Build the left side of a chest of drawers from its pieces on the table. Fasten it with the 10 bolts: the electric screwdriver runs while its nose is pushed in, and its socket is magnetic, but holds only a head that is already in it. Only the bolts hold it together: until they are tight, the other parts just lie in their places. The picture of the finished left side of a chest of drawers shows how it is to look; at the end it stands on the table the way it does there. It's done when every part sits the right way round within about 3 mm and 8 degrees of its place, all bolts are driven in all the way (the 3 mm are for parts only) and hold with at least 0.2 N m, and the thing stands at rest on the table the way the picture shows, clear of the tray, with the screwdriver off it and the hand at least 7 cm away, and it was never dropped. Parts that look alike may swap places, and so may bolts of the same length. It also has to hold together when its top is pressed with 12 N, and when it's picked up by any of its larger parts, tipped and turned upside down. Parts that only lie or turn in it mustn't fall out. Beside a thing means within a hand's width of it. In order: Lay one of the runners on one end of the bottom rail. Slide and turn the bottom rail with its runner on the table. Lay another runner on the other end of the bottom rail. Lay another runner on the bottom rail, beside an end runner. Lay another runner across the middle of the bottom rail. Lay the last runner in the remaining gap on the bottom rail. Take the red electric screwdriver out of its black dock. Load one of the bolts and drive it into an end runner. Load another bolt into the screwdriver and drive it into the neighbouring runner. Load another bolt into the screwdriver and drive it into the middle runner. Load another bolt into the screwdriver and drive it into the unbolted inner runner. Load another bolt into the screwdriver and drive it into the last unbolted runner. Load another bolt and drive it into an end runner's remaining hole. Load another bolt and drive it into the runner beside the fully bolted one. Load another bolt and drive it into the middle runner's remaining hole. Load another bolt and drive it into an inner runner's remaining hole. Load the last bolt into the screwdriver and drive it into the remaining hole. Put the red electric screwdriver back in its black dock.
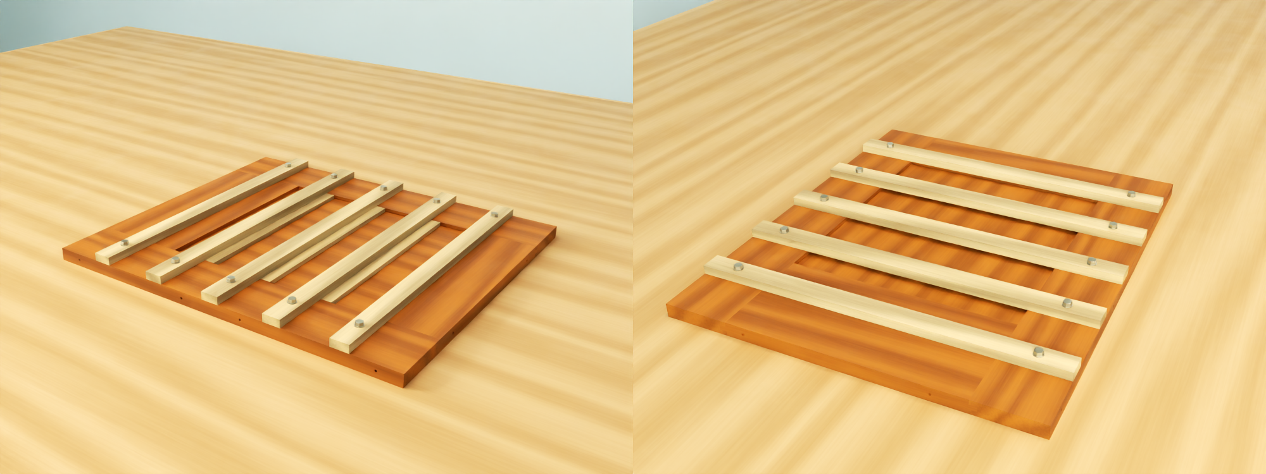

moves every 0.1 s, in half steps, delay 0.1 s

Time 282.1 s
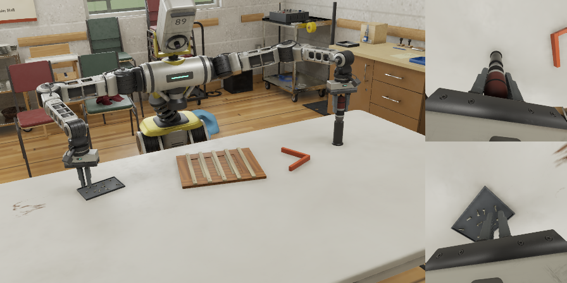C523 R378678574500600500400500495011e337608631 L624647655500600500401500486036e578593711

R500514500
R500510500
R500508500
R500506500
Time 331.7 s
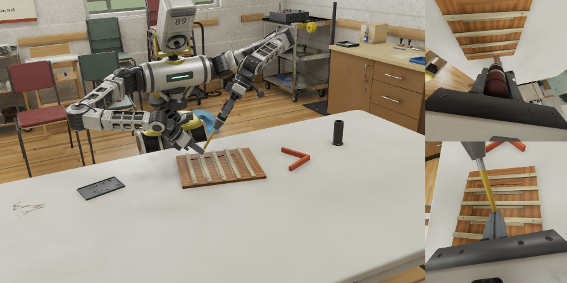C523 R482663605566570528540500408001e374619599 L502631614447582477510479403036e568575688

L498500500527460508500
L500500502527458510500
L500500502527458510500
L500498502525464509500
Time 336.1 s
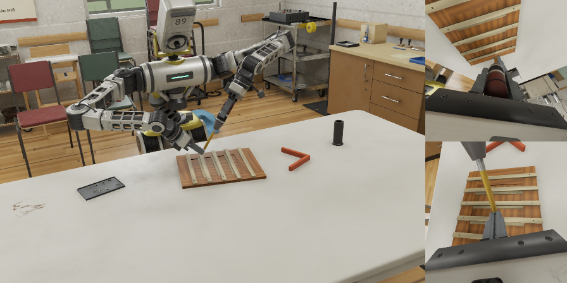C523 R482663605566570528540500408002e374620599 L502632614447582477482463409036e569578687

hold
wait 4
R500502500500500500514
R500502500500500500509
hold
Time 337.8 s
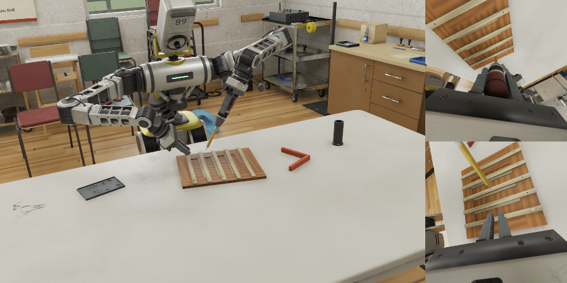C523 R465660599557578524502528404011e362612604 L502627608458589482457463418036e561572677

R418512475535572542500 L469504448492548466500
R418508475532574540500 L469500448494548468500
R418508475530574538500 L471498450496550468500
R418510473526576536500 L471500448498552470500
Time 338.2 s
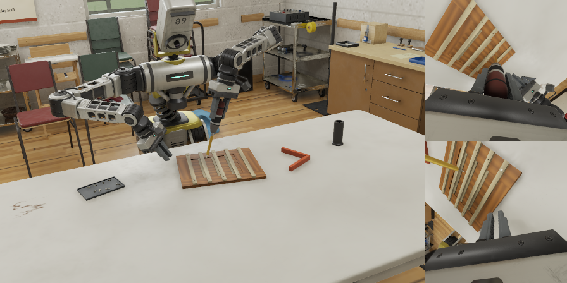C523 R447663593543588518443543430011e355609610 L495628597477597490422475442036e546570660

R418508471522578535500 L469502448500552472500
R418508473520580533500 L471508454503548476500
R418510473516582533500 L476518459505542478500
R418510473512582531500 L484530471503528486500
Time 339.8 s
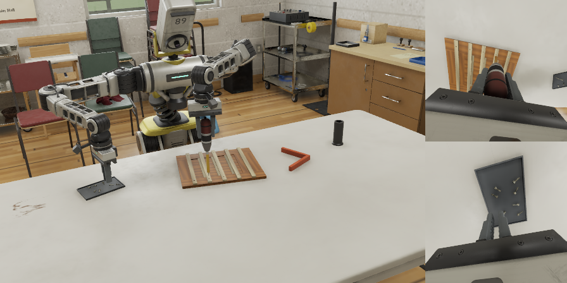C523 R397674577500600500441500581011e343608623 L487638583500600500401500486036e525578645

hold
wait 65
R500500502500496500505 L500498500
R498498506500480500500 L500502498
R499496510500462500500 L502506496
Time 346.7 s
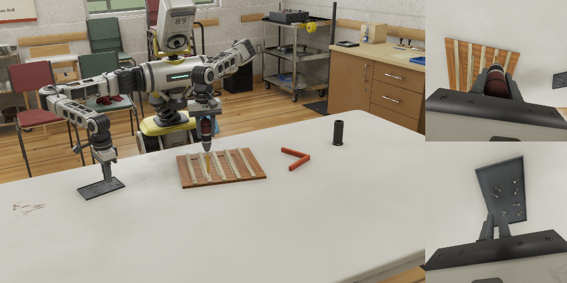C523 R397674577500600500439500579016e342608623 L487638583500600500401500486036e525578645

R497492516500438500497 L502506496
R497490522500418500500 L502502496
R495490524500410500500 L500500498
R495492524500408500500 L500500500
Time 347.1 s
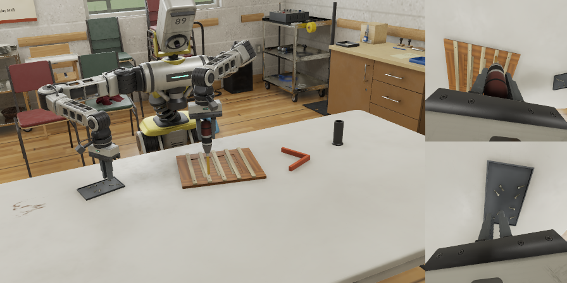C523 R396672581500600500405500531013e340608626 L488640582500600500401500486036e524579644

R495492524500408500500 L500502502
R495490524500406500500
R495490524500406500500 L500500500
R495490524500408500500 L500500500
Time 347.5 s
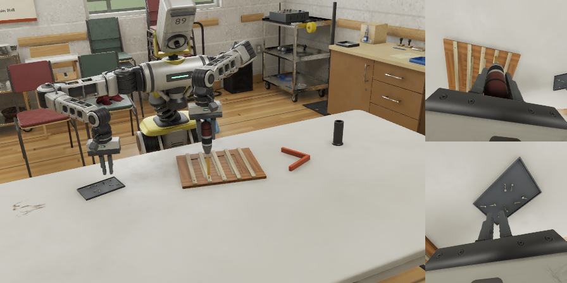C523 R395670587500600499408499461013e338607630 L488640582500600500401500486036e524580644

R493496524502410500500 L500502500
R493506522502418500500 L500502500
R497520514500446500500 L500502500
R498530506500476500500
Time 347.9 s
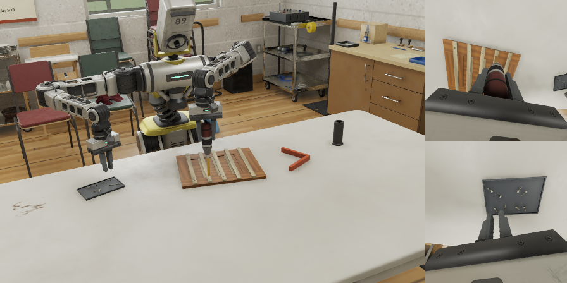C523 R394671591500600500443500418013e336607633 L488641582500600500401500486036e525580644

R500522502
hold
hold
R500500500
hold
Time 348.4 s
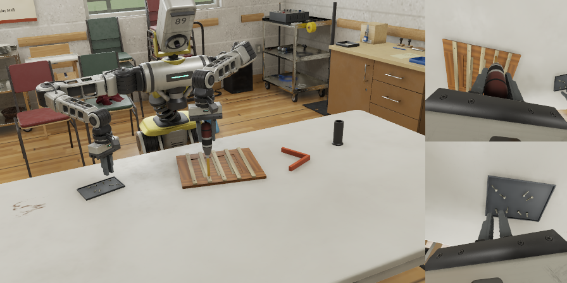C523 R394674591500600500445500416013e336607633 L488641582500600500401500486036e525580644

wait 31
R500500500500500500497
L500502500
L500504500
L500504502
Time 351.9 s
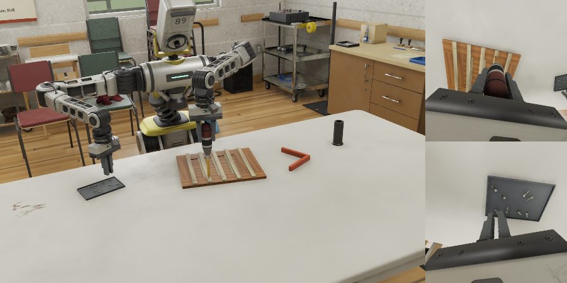C523 R394674591500600500445500416009e336607633 L488642582500600500401500486036e525580644

L500502502
L500502500
L500502498
L500504500
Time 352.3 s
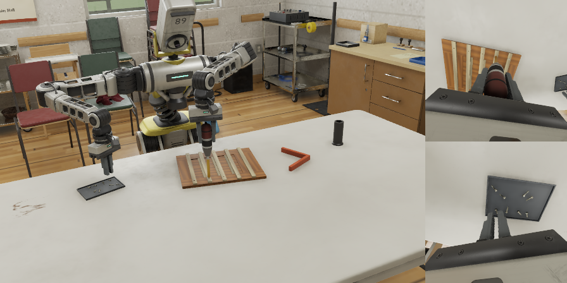C523 R394674591500600500445500416009e336607633 L488643582500600500401500486036e525581644

L500506502500500498500
L500506502
L500508502
L500508500
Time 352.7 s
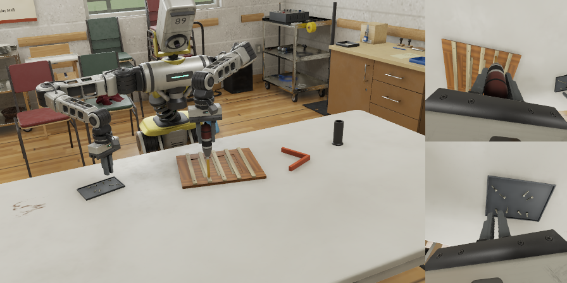C523 R394674591500600500445500416009e336607633 L487643582500600499401500486036e525580644

L500508498
L502508498
R500500500 L502510500
hold
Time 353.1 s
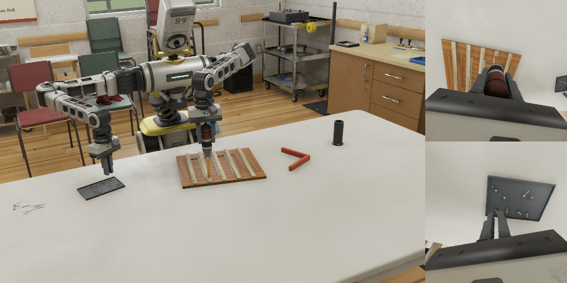C523 R394674591500600500445500416009e336607633 L487643582500600500401500486036e524581644

hold
hold
L500508500
hold
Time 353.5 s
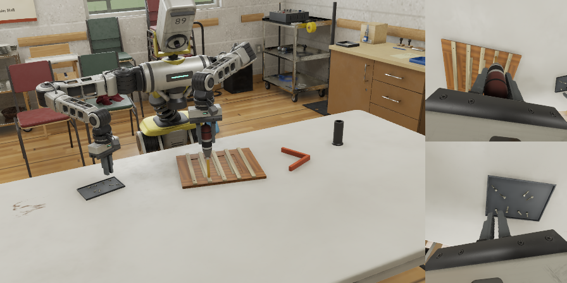C523 R394674591500600500445500416009e336607633 L487643582500600500401500486036e524581644

hold
hold
L502508500
hold
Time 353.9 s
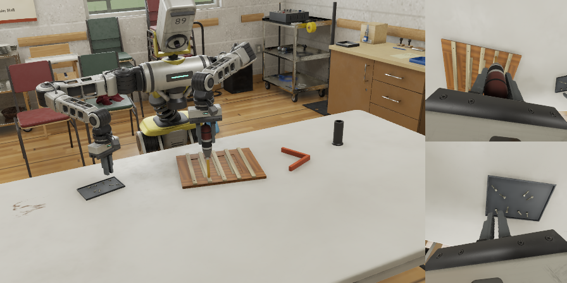C523 R394674591500600500445500416009e336607633 L487644582500600500401500486036e524581644

L500510500
hold
L500508500
hold
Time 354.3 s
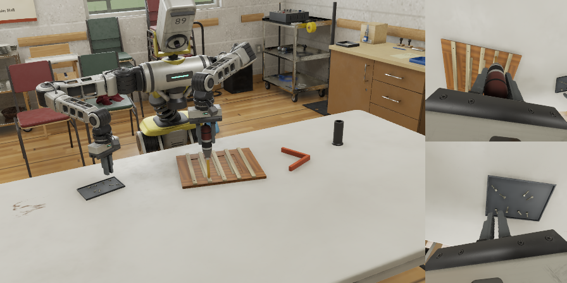C523 R394674591500600500445500416009e336607633 L487644582501600500401500486036e524581643

L502508500
hold
hold
hold
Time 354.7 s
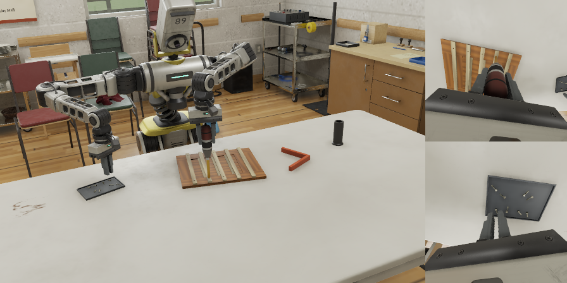C523 R394674591500600500445500416009e336607633 L487644582500600500401500486036e524581643

hold
hold
L500510500
hold
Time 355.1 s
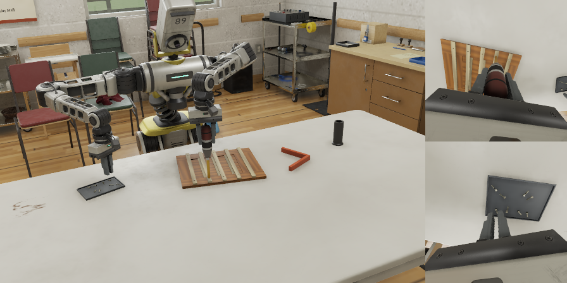C523 R394674591500600500445500416009e336607633 L487644582500600500401500486036e524581643

hold
hold
hold
hold
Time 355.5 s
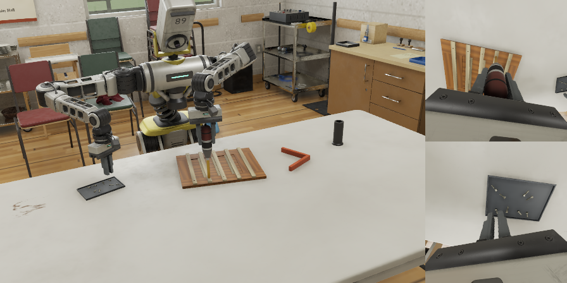C523 R394674591500600500445500416009e336607633 L487644582500600500401500486036e524581643

hold
L500510500
hold
hold
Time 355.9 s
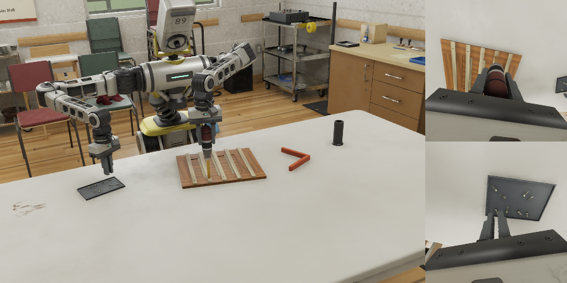C523 R394674591500600500445500416009e336607633 L487644582501600500401500486036e524581643

hold
hold
hold
L500510500
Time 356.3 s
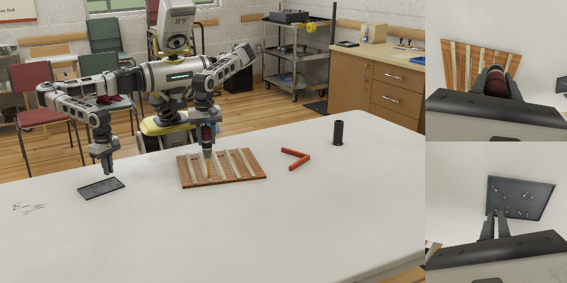C523 R394674591500600500445500416009e336607633 L487644582501600500401500486036e524581643

hold
hold
hold
hold
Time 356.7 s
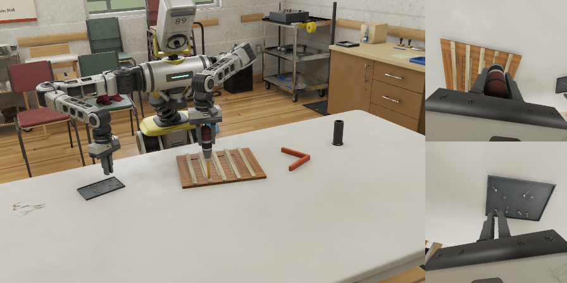C523 R394674591500600500445500416009e336607633 L487645582500600500401500484036e524582643

hold
hold
hold
hold
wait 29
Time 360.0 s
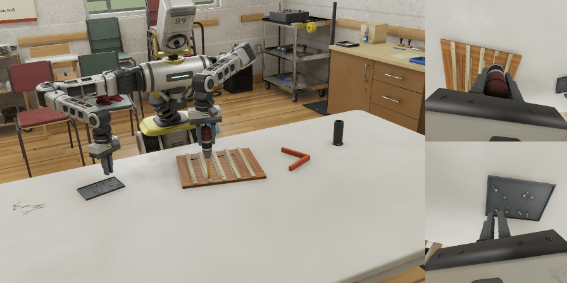C523 R394674591500600500445500416009e336607633 L487645582501600500401500486036e524582643

hold
hold
hold
hold
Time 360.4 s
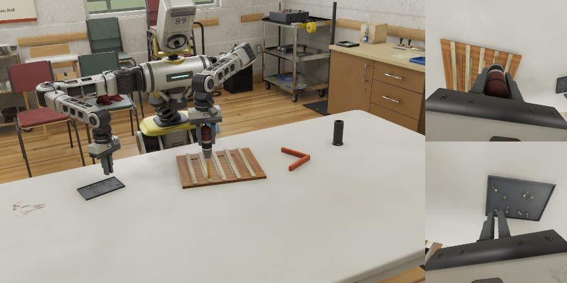C523 R394674591500600500445500416009e336607633 L487645582501600500401500486036e524582643

hold
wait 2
R500504500500500500504
R500514500
R500524500
